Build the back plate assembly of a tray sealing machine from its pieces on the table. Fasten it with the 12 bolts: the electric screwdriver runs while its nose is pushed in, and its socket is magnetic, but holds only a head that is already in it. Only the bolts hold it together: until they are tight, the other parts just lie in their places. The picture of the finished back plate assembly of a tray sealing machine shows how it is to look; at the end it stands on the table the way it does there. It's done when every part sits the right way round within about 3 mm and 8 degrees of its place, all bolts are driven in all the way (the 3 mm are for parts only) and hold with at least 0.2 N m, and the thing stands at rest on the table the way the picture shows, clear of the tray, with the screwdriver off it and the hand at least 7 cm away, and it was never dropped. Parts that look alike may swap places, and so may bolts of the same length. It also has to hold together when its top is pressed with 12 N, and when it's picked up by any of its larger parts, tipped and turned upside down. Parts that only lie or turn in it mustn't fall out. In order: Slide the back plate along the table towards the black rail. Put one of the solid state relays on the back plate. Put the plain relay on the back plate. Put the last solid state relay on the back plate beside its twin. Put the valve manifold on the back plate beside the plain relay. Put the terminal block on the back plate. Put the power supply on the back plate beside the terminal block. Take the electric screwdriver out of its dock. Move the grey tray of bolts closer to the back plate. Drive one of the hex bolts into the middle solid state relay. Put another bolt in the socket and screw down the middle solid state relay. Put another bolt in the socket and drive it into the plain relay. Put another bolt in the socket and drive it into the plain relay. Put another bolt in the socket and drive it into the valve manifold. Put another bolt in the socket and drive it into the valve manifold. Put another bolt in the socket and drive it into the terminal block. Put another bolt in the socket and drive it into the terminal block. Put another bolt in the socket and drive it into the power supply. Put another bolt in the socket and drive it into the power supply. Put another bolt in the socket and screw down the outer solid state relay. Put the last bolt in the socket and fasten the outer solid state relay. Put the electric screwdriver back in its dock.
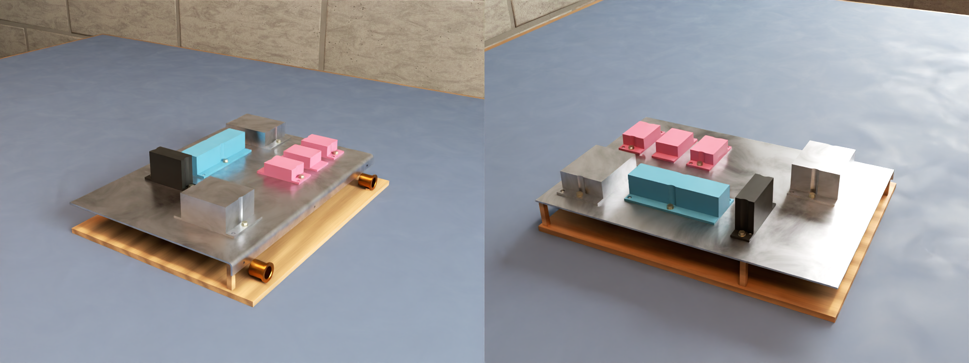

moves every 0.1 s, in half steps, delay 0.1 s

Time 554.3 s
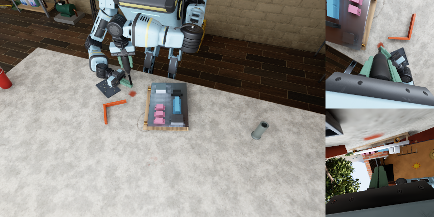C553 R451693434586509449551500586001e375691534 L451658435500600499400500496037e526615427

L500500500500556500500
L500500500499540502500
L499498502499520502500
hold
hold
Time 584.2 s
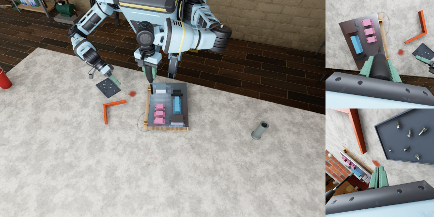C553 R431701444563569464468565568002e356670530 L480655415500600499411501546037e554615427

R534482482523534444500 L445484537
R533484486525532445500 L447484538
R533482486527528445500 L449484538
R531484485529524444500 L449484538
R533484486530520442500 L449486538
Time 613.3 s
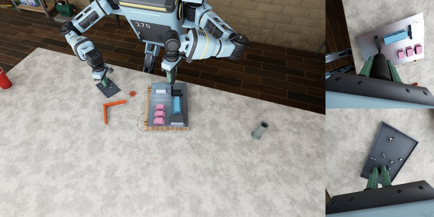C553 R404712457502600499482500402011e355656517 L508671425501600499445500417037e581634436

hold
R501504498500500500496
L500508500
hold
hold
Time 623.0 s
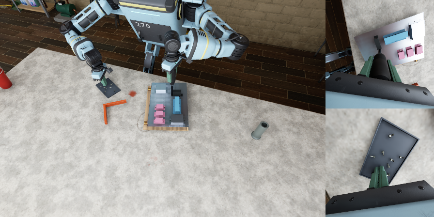C553 R403712457502600499482500402002e354656518 L508672425501600499445500417037e582634436

R507488496499510498500 L500500500
R510484492498518493500 L500496500
R517486492498532485500 L498490499
R523486490495548478500 L498484499
R528488489496560474500e495508517 L496470499e495476495
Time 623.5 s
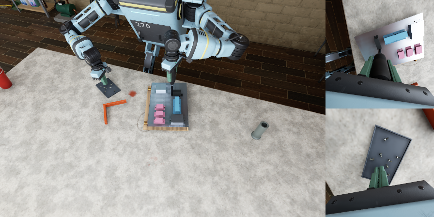C553 R405709456508600497467500405002e354656518 L508671425501600499445500417037e582634436

R531490485498566470500 L496462501e495462495
R533492484500568467500 L494458500e495458495
R533492486503568466500 L492454498e493456496
R533492486505566464500 L488454499
R535490484508566461500 L481458501e482464491
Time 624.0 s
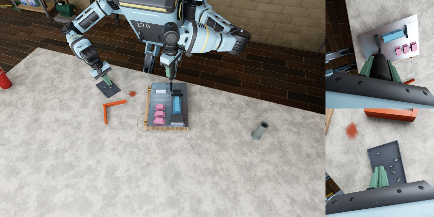C553 R414707452530594485420516442002e353660523 L506661424501600499445500417037e580625435

R535492486513564458500e503528519 L472470505e474464489
R533486486515560458500 L461472508
R533484484518558457500 L450480509
R535492486522556454500 L445496512e449488482
R531488483525554453500 L443494514
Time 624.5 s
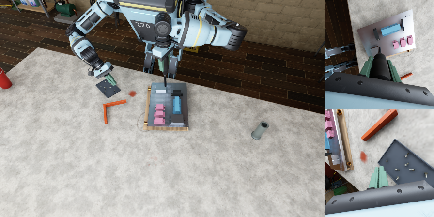C553 R423703448552581472416554498002e355667529 L497653426501600499445500417037e571617431

R531488483527552451500 L443492514e449470489
R533490486530550450500e515538514 L444494510
R533488486530546448500 L444492508e448478492
R532490488533542447500e517536513 L444494510
R529482485535540445500 L442486507e443482495
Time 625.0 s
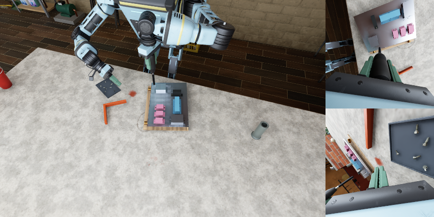C553 R432700444569561462460577550002e360674533 L481652429501600499445500417037e556612428

R532492490540536444500e522542510 L445496512
R529482483537534446500 L443484512e446480500
R532494490542528443500e527540507 L445498512
R529482485540526442500 L442484509e443482504
R529492491544520443500e532536504 L443496512
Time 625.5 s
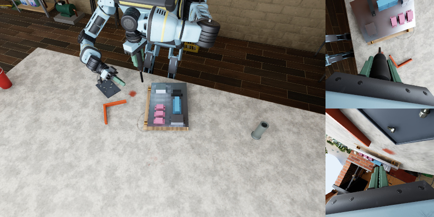C553 R440695439581536454520557579002e366683536 L465649432501600499445499417037e541609427

R526484486542518443500 L446488510
R528492489536514450500 L454502510e455496507
R526490486527510460500 L461504508
R523496490519506474500 L476516506
R519500493512502487500 L489518501
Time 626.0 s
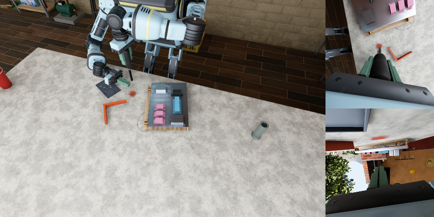C553 R448693436586512450549508587002e376691536 L452650434501600499445500417037e527608428

R514500495506500493500 L496514499
R509502496 L498510499
L499506502
hold
hold
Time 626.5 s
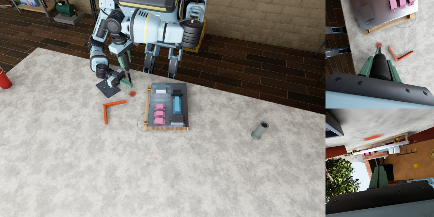C553 R451693434586509450551500586002e378693535 L450654435501600499445499417037e526610428

hold
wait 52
L500502500
L500510500
L500516500
R500498500 L500514500
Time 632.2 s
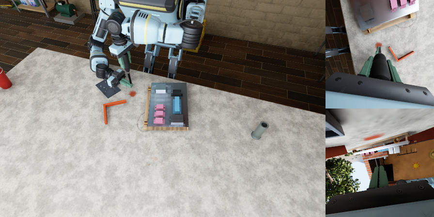C553 R451693434586509450551500586002e378693535 L450656435501600499445499417037e526611428

L500508500
L498502501
L498502501
L499500504
L503500503
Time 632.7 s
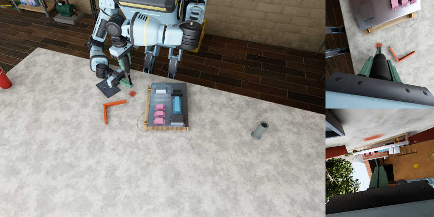C553 R451693434586509450551500586002e378692535 L450657435501600499445500417037e525612428

L504498499
L505500495
L502500494
L497500495
L494500498
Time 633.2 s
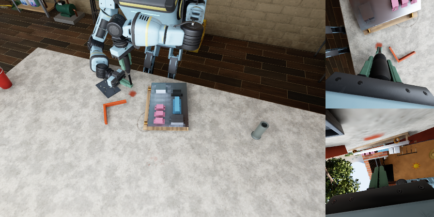C553 R451693434586509449551500586002e378692535 L450657434500600500445500417037e527612428

L495500503498500499500
L499500504
L501500504
L504498501
L504500499
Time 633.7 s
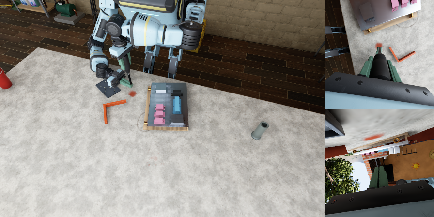C553 R451693434586509450551500586002e378692535 L450657435501600499445500417037e525612428

L501500498
L499500498500504500500
L498500499500516500500
L500500500500532500500
L502500501498554499500
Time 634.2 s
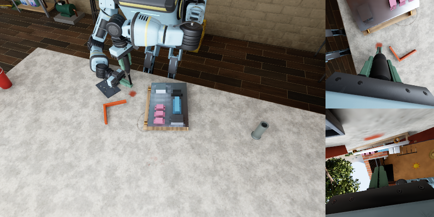C553 R451693434586509449551500586002e378692535 L450657435501600500438500422037e526612428

L502500501498568499500
L500498500500574500500
L500498500500576500500
L500500500498576499500
L502500501498576499500
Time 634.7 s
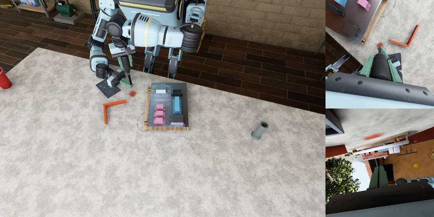C553 R451693434586509449551500586002e378692535 L450657435500600499403500477037e526614427

L502498501500574500500
L501498498500570500500
L500500500500560500500
L500500500500546500500
L500498500498526499500
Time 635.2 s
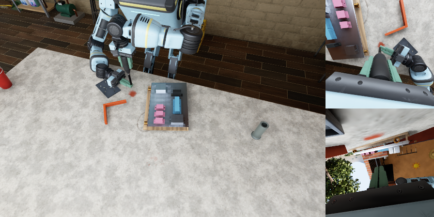C553 R451693434586509449551500586001e378692535 L450658435500600499408500540037e526616427

L500498500
hold
hold
Le494538498
hold
hold
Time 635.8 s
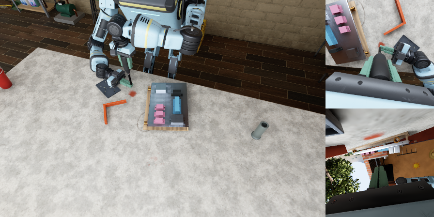C553 R451693434586509449551500586002e378692535 L450657435500600499411501546037e525620427

L500498500499500502500
hold
L500498500
hold
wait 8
R500502500500500500514
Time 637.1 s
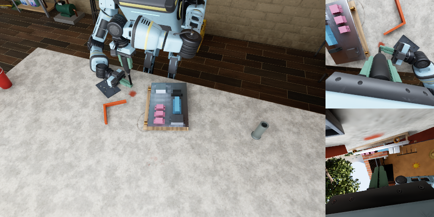C553 R451693434586509449551500586002e378693535 L451658435500600499411500546037e525621427

R500502500500500500509
Le502488501
Le504480501
R500498500
L500498500e502488501
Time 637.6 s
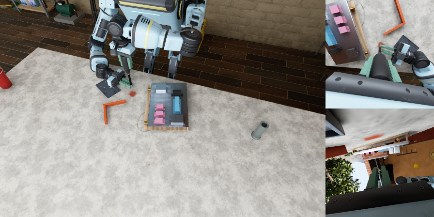C553 R451693434586509449551500586011e378692535 L450658435500600499411500546037e526619427

R499500502
R492500506 L501492498
R485500509 L504486499e504480501
R478498513495500505500e480498511 L513480499e515466500
R473500516488498513500 L525478498
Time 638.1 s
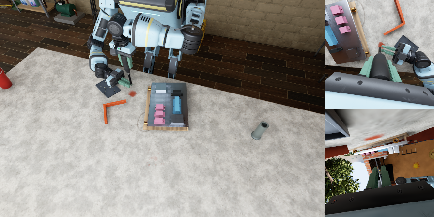C553 R449693435586509449551501586011e378692536 L451656435500600499411500546037e526616427

R471500515477494525500 L545480493
R470500513464492536500 L565482490
R474506512455488546500 L580494488e578498496
R477510510449484553500 L588498486
R477510510446480556500 L592498487
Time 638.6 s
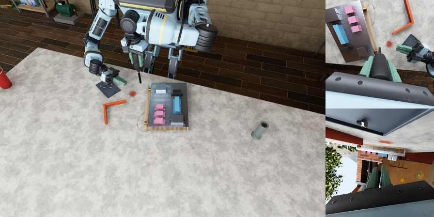C553 R441694439585521451537542583011e371689539 L467653432499600499411500546037e541613426

R477508508445476558500 L592498487
R477510508445472558500 L592500487
R479510509446470556500 L593502485e589506522
R477510508448468555500e479472494 L591502485
R477508510450464555500 L590500487
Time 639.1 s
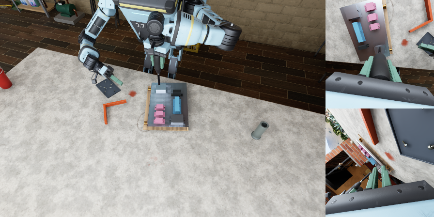C553 R435697442579541455483585550011e365684538 L493654428499600499411500546037e566616429

R475506510451460553500 L590500487
R477512510453458552500 L590506487
R475508510453454552500 L582504487
R475508510456452550500 L571510490
R473508509456450548500 L552520491
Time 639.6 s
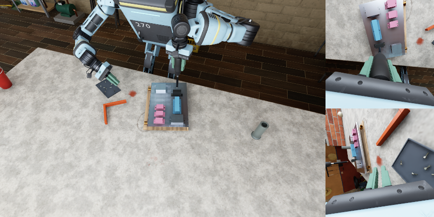C553 R428699445570560462432573492011e360676536 L517655425499600499411500546037e589619440

R475508510458446549500 L532532496
R475508510461444547500 L515540498
R475508510463442546500 L504542499
R475508510465438545500 L498532501
R475508510468436543500 L496520501
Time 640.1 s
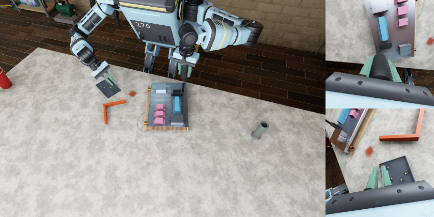C553 R421701447557576469430525433011e356670533 L523665424500600499411500546037e596623446

R473506509470436542500 L498508499
R474506512473434540500
R474506512475430539500 L500498500
R470506511478428538500
R470506511480428536500e492474483
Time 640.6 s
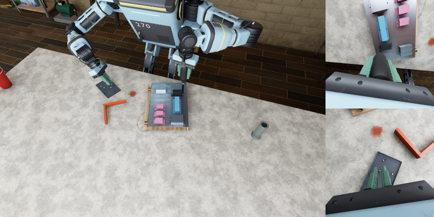C553 R413703450542588479484484403011e354665529 L523667424500600499411500546037e596624446

R472506511483426535500
R475506510485424531500
R475506510490422530500
R475506510492422529500
R475504510493422527500
